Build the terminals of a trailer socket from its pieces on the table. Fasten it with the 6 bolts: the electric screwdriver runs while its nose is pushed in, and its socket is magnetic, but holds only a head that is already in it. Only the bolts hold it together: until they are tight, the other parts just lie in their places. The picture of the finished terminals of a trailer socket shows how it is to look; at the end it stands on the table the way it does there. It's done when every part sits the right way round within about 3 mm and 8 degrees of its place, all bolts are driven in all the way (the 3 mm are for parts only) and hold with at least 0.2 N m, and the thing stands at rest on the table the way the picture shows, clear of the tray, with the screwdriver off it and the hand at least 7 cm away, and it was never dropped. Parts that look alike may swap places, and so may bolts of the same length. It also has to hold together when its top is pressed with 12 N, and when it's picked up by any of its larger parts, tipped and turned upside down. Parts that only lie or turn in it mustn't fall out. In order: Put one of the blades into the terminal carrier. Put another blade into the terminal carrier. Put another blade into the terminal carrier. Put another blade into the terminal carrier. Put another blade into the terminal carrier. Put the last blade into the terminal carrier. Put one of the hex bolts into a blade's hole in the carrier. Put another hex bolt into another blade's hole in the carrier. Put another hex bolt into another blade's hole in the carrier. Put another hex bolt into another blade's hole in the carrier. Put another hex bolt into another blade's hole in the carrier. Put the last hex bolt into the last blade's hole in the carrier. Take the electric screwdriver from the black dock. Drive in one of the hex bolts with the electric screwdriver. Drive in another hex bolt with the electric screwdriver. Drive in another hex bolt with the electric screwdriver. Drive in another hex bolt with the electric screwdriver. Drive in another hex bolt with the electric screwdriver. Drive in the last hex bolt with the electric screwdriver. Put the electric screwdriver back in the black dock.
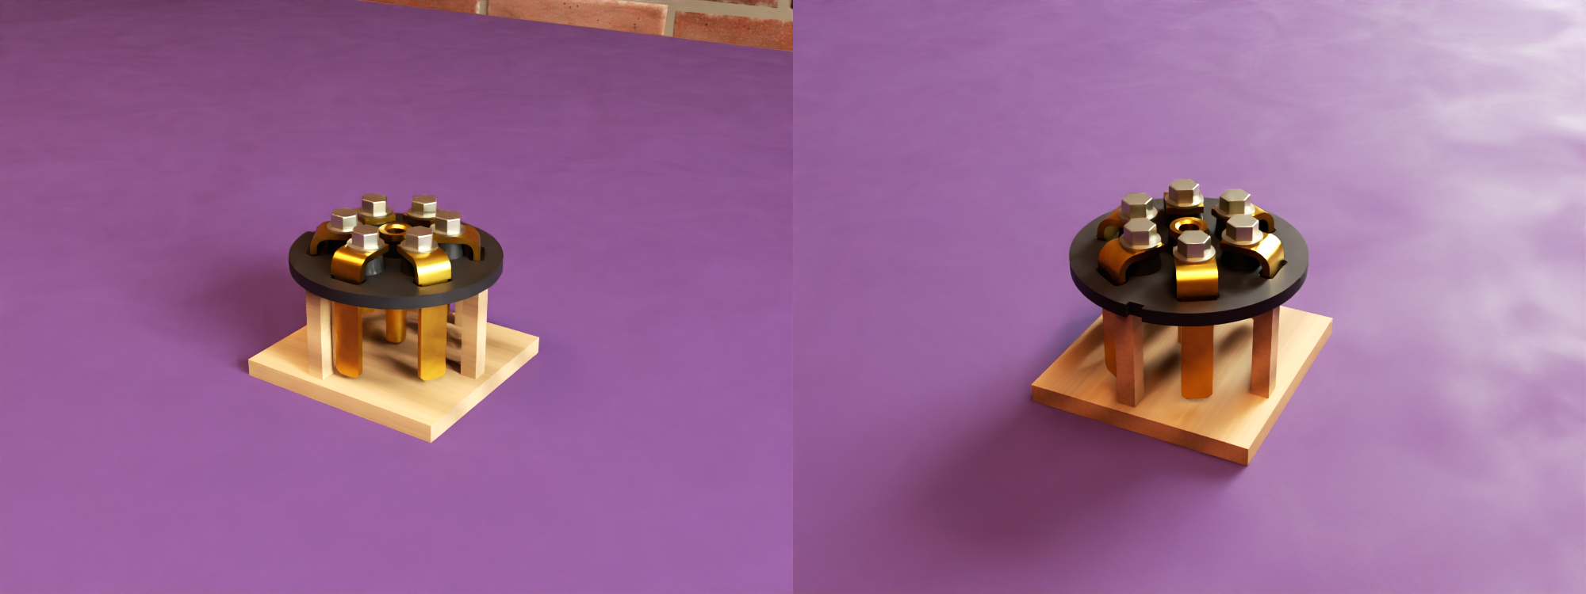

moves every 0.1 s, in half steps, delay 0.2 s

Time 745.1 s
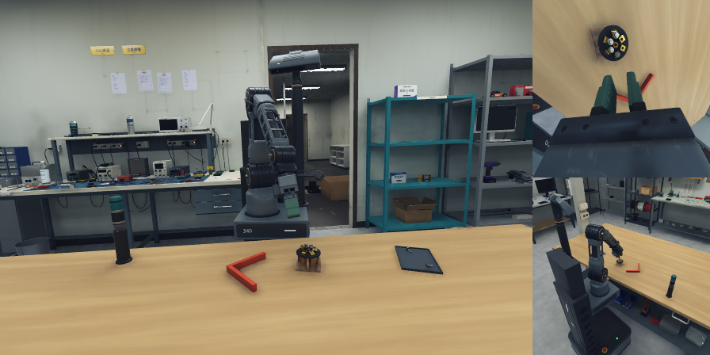C508 R520563435512587452493452412020e494465522

R560512500495470522500
R558512501495470522500
R558512501494470520500
R557510499494470520500
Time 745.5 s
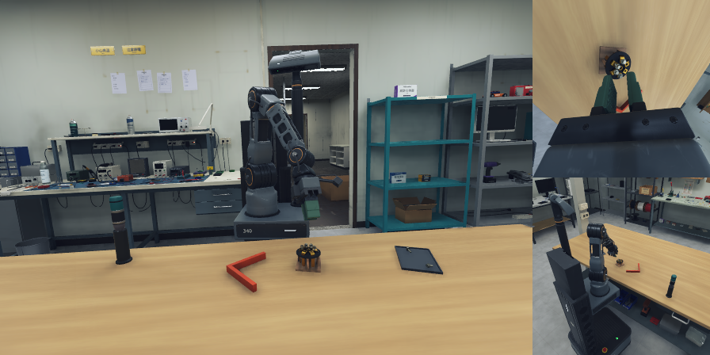C508 R533565435508586450521450416020e498466516

R557510499494470520500
R557510499493470521500
R555510500494470520500
R555510500494470520500
